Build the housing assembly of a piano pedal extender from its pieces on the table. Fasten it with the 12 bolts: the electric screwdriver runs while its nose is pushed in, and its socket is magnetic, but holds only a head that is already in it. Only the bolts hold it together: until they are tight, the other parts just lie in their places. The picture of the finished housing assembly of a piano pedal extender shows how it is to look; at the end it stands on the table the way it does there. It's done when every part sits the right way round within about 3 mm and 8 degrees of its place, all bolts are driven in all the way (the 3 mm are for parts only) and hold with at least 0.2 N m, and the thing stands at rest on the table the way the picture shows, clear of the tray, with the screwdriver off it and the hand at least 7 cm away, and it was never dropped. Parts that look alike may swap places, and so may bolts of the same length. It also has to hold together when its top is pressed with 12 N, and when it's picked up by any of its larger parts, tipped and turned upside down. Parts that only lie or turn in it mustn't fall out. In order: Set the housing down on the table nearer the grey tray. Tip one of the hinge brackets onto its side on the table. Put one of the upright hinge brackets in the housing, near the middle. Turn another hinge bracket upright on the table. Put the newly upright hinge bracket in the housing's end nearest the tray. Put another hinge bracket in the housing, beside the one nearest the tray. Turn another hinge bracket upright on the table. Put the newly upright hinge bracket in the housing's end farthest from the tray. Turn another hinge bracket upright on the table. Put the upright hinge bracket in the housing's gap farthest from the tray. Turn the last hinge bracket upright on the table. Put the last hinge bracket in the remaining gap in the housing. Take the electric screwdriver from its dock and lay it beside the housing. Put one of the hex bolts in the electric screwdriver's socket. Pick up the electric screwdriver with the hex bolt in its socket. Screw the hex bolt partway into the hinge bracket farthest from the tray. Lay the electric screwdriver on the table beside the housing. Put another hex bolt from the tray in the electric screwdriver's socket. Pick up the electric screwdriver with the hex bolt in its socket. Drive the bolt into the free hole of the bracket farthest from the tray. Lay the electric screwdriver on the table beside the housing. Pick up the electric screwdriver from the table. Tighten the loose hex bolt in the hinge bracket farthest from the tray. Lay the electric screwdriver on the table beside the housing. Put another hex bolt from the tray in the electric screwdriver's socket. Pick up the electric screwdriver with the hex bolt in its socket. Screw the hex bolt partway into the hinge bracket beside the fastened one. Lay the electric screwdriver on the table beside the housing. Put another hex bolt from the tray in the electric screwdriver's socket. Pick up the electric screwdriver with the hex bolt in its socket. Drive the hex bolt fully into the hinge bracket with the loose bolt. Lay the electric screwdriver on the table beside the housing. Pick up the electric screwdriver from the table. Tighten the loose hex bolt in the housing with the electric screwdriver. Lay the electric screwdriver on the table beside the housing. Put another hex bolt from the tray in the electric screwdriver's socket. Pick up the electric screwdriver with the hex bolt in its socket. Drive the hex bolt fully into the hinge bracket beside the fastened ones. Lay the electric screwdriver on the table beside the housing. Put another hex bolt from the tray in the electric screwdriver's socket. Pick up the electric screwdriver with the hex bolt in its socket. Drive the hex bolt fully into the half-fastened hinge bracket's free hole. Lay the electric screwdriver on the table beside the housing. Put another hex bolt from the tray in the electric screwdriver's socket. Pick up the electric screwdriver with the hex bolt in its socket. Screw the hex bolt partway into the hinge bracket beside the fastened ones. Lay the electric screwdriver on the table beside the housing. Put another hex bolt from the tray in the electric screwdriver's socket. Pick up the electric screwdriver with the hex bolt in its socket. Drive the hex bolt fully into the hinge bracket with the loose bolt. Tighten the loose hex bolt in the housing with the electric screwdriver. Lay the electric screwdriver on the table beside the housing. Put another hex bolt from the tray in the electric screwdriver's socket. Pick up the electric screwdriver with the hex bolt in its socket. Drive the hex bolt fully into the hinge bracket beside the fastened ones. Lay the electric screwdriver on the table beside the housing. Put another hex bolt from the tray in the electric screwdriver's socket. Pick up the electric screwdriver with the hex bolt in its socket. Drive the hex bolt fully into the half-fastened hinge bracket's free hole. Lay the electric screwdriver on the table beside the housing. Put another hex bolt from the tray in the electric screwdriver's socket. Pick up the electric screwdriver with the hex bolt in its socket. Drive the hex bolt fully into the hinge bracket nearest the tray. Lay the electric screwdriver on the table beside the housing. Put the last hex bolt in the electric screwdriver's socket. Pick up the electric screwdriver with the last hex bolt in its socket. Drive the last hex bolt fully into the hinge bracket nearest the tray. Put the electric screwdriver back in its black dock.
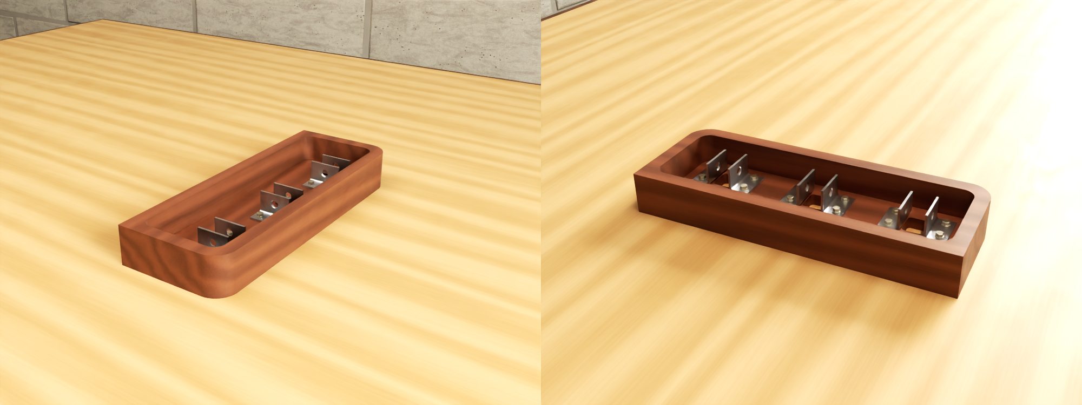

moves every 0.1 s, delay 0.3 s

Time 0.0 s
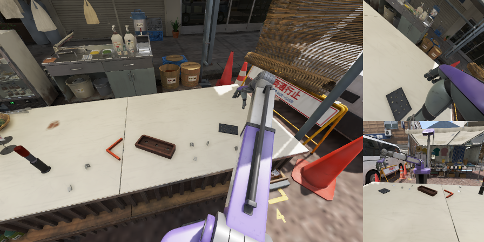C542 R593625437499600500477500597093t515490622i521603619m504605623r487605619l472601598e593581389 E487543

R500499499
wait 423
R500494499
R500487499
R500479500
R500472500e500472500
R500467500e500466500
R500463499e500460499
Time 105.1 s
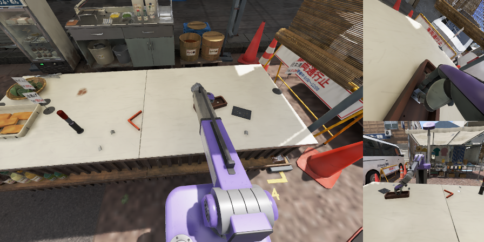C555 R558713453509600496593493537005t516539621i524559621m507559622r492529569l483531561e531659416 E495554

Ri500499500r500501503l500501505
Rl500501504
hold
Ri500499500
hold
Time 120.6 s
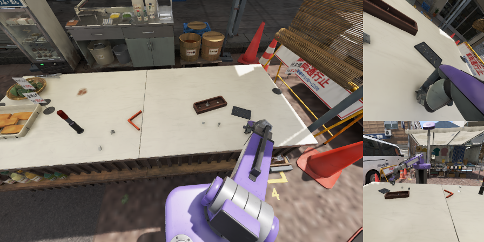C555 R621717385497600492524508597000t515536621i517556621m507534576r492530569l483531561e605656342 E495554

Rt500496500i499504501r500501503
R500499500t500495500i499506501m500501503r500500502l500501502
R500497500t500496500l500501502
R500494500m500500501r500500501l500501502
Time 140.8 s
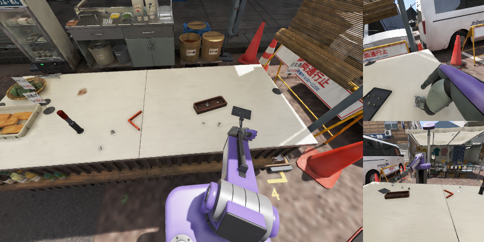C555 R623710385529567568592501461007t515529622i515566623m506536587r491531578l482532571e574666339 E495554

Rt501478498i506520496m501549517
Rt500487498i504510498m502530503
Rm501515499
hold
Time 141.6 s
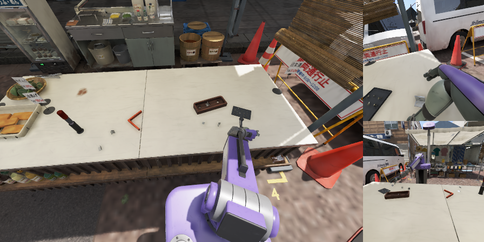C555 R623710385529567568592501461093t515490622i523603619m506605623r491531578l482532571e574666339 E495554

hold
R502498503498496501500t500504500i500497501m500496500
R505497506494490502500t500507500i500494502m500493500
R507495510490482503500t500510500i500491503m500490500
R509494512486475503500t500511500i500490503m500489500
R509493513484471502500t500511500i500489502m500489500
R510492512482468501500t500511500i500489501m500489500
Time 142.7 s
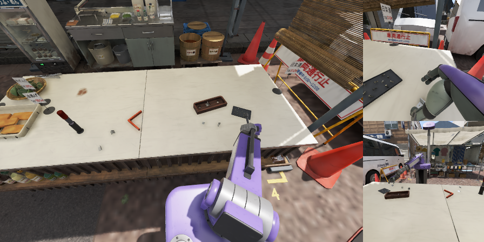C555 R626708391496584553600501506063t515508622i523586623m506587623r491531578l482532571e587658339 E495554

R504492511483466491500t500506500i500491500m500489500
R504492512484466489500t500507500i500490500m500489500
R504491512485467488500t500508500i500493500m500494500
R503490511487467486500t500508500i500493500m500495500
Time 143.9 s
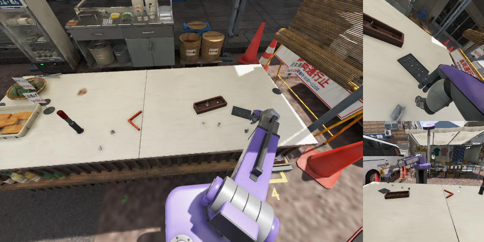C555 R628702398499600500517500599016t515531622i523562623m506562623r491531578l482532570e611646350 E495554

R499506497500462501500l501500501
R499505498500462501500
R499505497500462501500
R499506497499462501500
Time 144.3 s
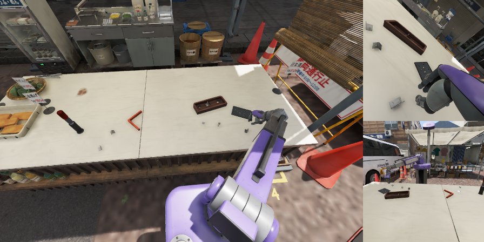C555 R628704398499600500467500594014t515533622i523562623m506562622r491531578l481533570e623647353 E495554

R499507497499464500500
R498506497499467500500
R498506496499473500500
R498507496499480501500
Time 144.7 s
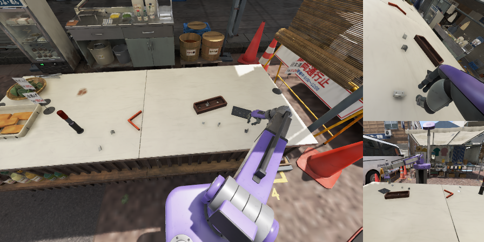C555 R628706397499600501426499568014t515533622i523562623m506562623r491531579l482532571e633650361 E495554

R499506497499488501500
R499503498
hold
hold
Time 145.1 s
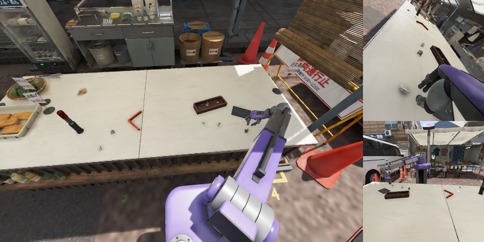C555 R627708396499600501408498540014t515533622i523562623m506562623r491531579l482532571e638652369 E495554

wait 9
R499500496500499499500
R497501489500497499500
R495502482500495499500
R493502479500494500500
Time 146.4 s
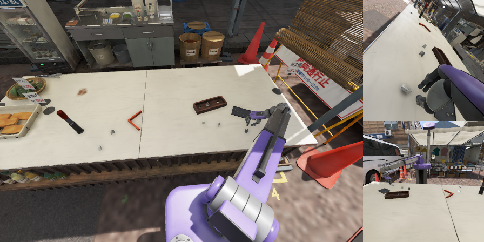C555 R627709396498600500407498538014t515533622i523562623m506562623r491531579l482532571e638653370 E495554

R494505482500494500500
R497510489
R499514496
R500514500
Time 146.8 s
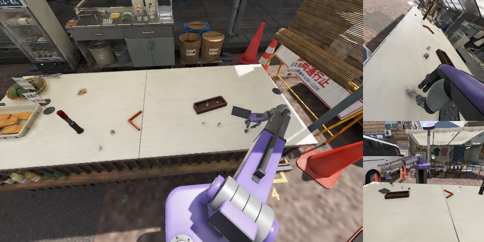C555 R626710390499600500406499533014t515533622i523562623m506562623r491531579l482532571e637654366 E495554

R500511500t500503500m500497500
R500506500i500498500
hold
Ri500498500
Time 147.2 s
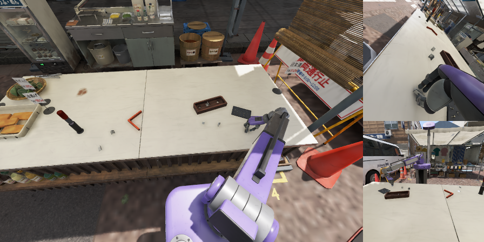C555 R625715388499600500405499530014t515533622i523562623m506562623r491531579l482532571e636658364 E495554

Rt500504499i500501500m500498499r500500499
Rt501509497i500498499m500496498r500499496l501500497
Rt501510496i500497499m500495498l502499496
Rt501509496i499496499m500495498r500499496
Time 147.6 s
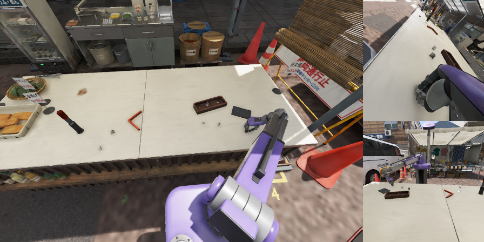C555 R625716388499600500405499530009t515536622i523560622m506559623r491531579l482532571e636659365 E495554

Rr500499496l502499496
Rt500505498r500499496l501499496
Rr500499496l501499496
Rr500499496l501499496
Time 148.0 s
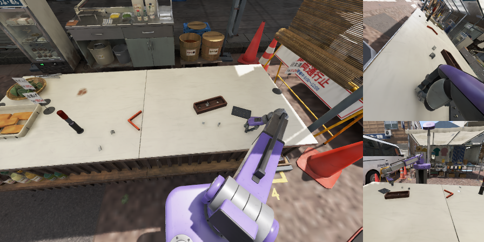C555 R625716388499600500405499530000t516543619i523558622m506556621r492530575l483531567e636659365 E495554

Rr500499496l501500496
Rr500499496
Rr500499496
Rr500499496l500501498
Rr500500496
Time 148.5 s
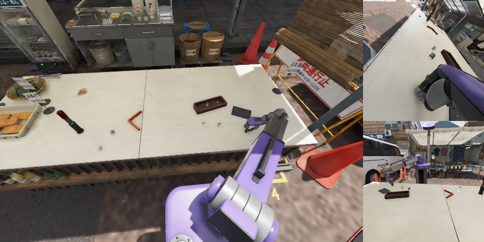C555 R625716388499600500405499530000t516543619i523558622m506556621r492529570l484530560e636659365 E495554

hold
Rr500500497
Rr500500497
Rt500503499
R499497500t500502500i500499500m500498500r500501498
R499493500t500501500
R499489500
R499485499t500502499m499497499
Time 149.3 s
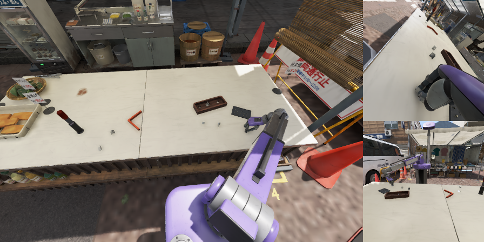C555 R625716388499600500405499530000t516543620i523558622m506555621r492528565l483531557e636659365 E495554

R500484499l500500502
R500484499r499501500
R501489499m500499500l500500503
R500494499t499502500
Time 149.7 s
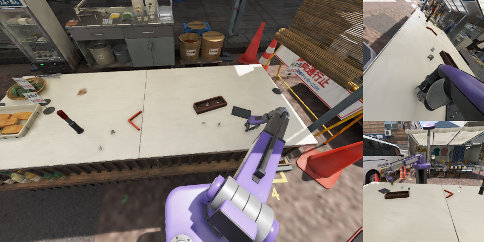C555 R625712388499600500405499530000t516542620i523558622m506555622r492529564l483531557e636656365 E495554

Ri501499500r499500500
Rm500498499l501500502
Rt500503499m500497499
Ri500499500
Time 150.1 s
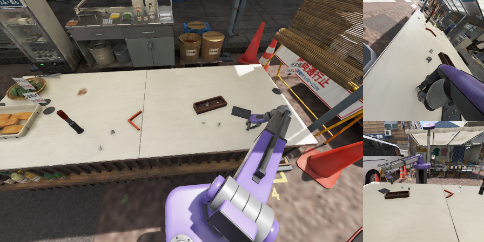C555 R625708388499600500405499530000t515542620i523558622m506555622r492530566l483531559e636652364 E495554

Rr500500499
Rt500504499
Ri500498500
Rr500500499
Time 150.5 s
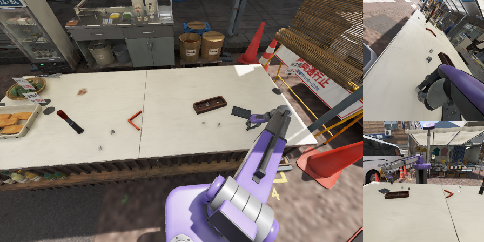C555 R625709388499600500405499530000t515542621i524558622m506555622r491529567l483531559e636652364 E495554

Rm500497499l501500502
R498496502500502500500m500496499
R496488506500506500500
R491482514501512500500r500500499
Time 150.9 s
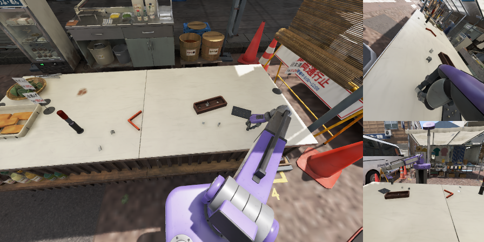C555 R625709388499600500405499530000t515542621i524558622m506555622r492529567l483531559e636652364 E495554

R486479523501519500500t500505498
R481481533501526501500
R478484539501532501500
R477487542502535501500
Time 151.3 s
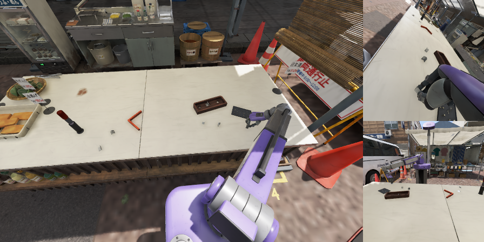C555 R623704391499600500408499539000t515542621i524558622m506554623r492529567l483531560e634649364 E495554

R477489541502536501500
R478491540502536501500
R479493538502537501500t501505499m500496498
R479495536503538500500
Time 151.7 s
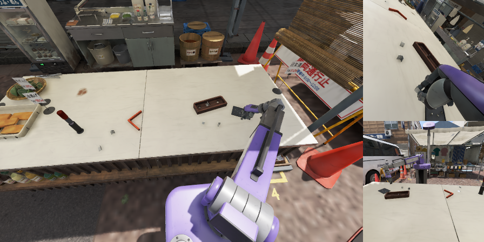C555 R615699406498600500431499573000t515542621i524558622m506554623r492529567l483531560e624644367 E495554

R479498534503538499500
R478499533503537499500t500505498m499496498
R479499534502536499500
R479499535502536499500
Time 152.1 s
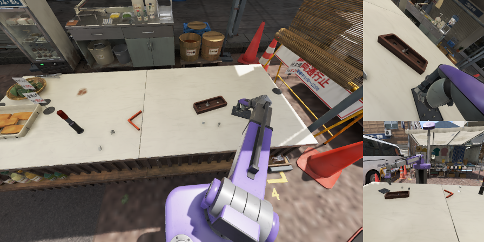C555 R607697420498600502473497596000t516542622i524558622m507554623r492529567l483531560e609643371 E495554

R479499536502537499500
R478499536503537499500
R477499538502537498500
R476500540502536498500
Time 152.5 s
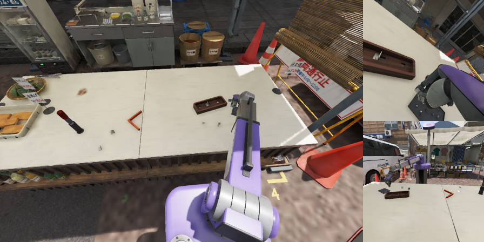C555 R600697433500600503520497598000t516542621i524558622m506554623r492529567l483531560e591643378 E495554

R475503544502536497500
R476507543502533498500
R480511539501527498500
R484514530501520498500
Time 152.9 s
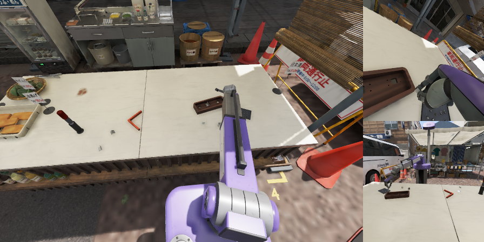C555 R591698447503600504563495577000t516542621i524558622m506554623r492529567l483531560e572644394 E495554

R489516519500513499500
R493514510500508499500
R498508503
hold
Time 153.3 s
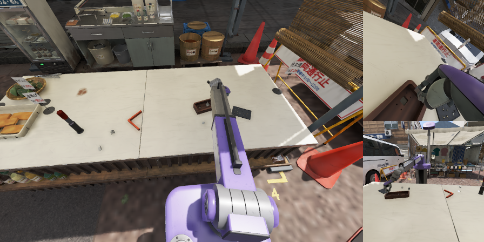C555 R584702460507600504585492552000t516542621i524558622m506554623r492529567l483531560e558648414 E495554

hold
hold
Rt501506497
hold
hold
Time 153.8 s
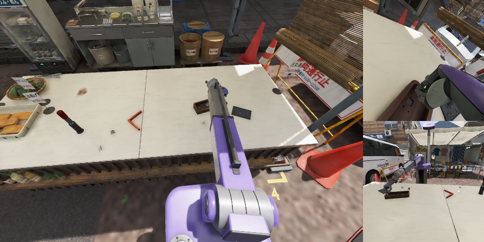C555 R583706462507600503587492548000t516542621i524558622m506554623r492529567l483531560e555652419 E495554

hold
hold
hold
hold
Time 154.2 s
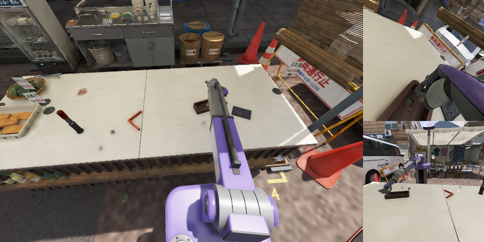C555 R583706462507600503587492548000t516542621i524558622m506554622r492529567l483531560e555652419 E495554

hold
hold
Rt500506498
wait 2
R500502499500498501500
R501506498499496501500
R501510498499496501500
R501512499
R501511499500499500500
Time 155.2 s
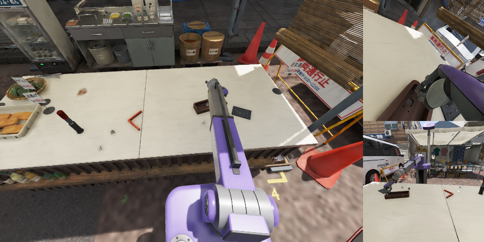C555 R583706462507600503587492549000t516542621i524558622m506554622r492529567l483531560e555652419 E495554

R501510499
R500507499
R500505499
hold
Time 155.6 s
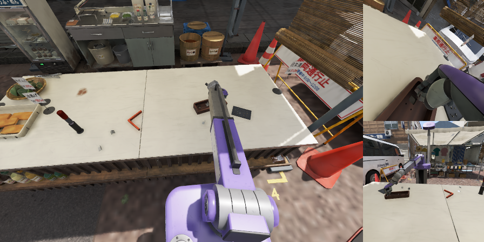C555 R583711462506600502585494552000t516542621i524558622m506554622r492529567l483531560e556656418 E495554

hold
hold
hold
hold
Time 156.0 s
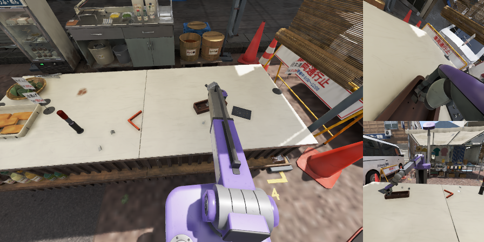C555 R583713462506600502585493552000t516542621i524558622m506554622r492529567l483531560e556658418 E495554

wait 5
Rm500497499
hold
hold
Ri499498499
hold
hold
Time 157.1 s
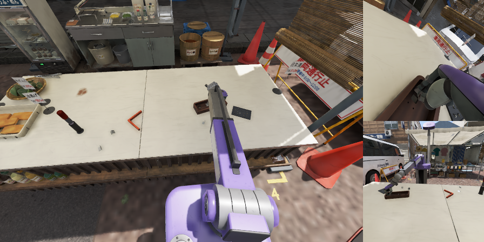C555 R583713462506600502585493552000t516542621i524558622m506554623r492529567l483531560e556658418 E495554

hold
hold
Ri500498500
R500499498502498499500
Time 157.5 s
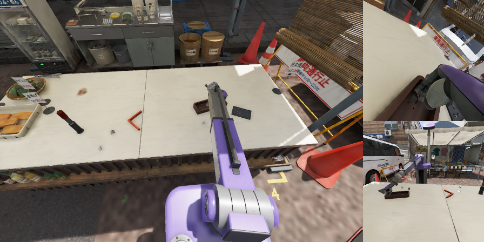C555 R583713462506600502585493552000t516543621i523558622m506554623r492529567l483531560e556658418 E495554

hold
R500500498502498500500
R500500499
Rm500496498
Rt500503499i500499500m500498499r500500499l500500501
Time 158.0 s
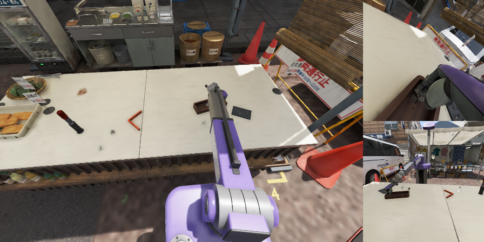C555 R583713462507600504584492553000t516543621i524558622m506554623r492529567l483531560e556659417 E495554

Rt500501500i500499500m500499500r500500499l500500501
Rt500499500i500501500m500501500r499500500l501500500
Rm500501500r499500500l501500500
Rt500499500i500502501m500502500r500500499
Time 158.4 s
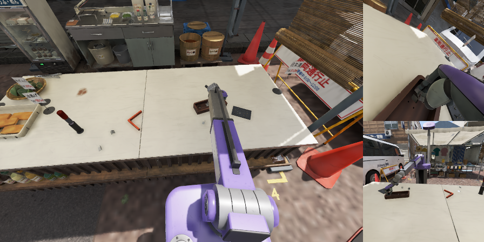C555 R583713462507600505584492554000t516542621i524558622m506554623r492529567l483531560e556659417 E495554

Rt500499500r501500500
hold
Rt500498500i500499500m500502500r500500503l500500504
Rt499497500r499501507l499501507
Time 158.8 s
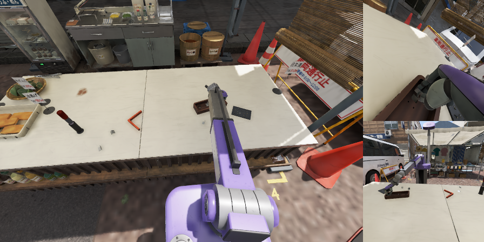C555 R583713462507600505584492554002t516541621i524559622m506556623r492529568l483531560e556659417 E495554

Rr499501504l499500504
Ri500499500r499501503l500500502
Rr500501505l500501505
Rr500501505
hold
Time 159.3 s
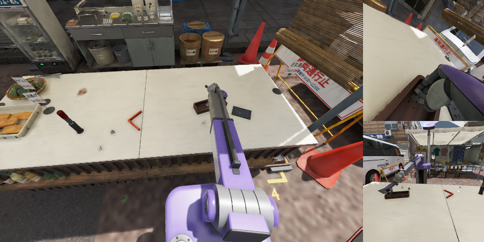C555 R583713462507600505584492554006t515538622i524559622m506558623r492530573l482531565e556659417 E495554

Rl500501502
R500497499
R500494499
R500490499
R501487499t500497501i500502501m500502500
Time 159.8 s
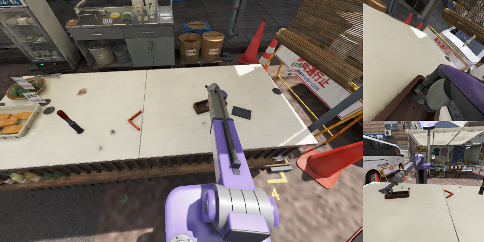C555 R583713462507600505584492554006t515538622i524558622m506558623r491531578l482532570e556659417 E495554

R502483495t500495501i500504501m500504500
R504480490
R505481483
R505486481
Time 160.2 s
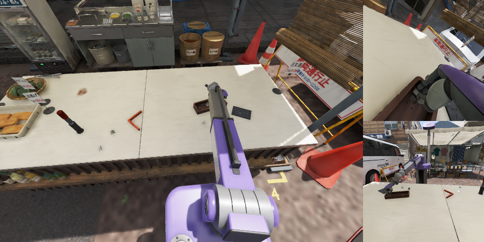C555 R583711462507600505584492554006t515537622i524559622m506558623r491531578l482532570e556657416 E495554

R504492485
hold
hold
hold
